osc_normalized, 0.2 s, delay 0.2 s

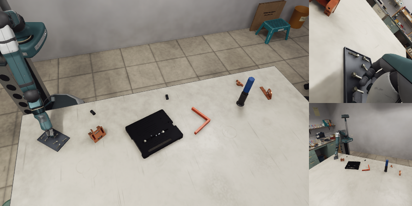R 320 -543 7, -2 -5 -100, 47 -88 4, 6, tips 18 31 106, 18 63 108, 6 43 74. Base. Camera 877 -1203 1047, 1 65 -76, 100 -1 0

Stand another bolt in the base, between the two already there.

[0.000, 0.000, 0.000, 0.000, 0.000, 0.000, 0.86, 0.000, 0.000, 0.000, 0.000, 0.000, 0.000, 0.000, 0.000, 0.000, 0.000, 0.000, 0.000]
